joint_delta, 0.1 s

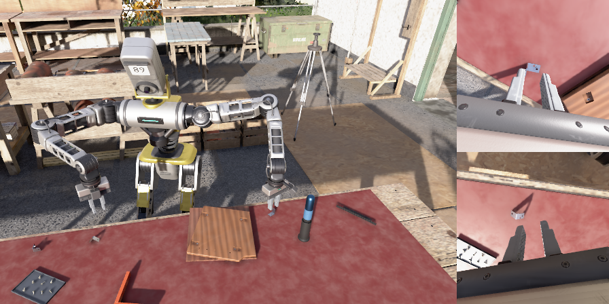R joints 96 33 -100 97 -86 83 -156, 457 -121 142, 0 0 -100, -63 78 0, 26. L joints 35 106 -67 99 -80 57 36, 256 562 56, -1 0 -100, 69 -73 -1, 26. Torso joints 366. Base. Camera 1341 496 1005, -84 -10 -53, -12 99 0

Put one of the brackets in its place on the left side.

L499501495501501494498500 B500500500
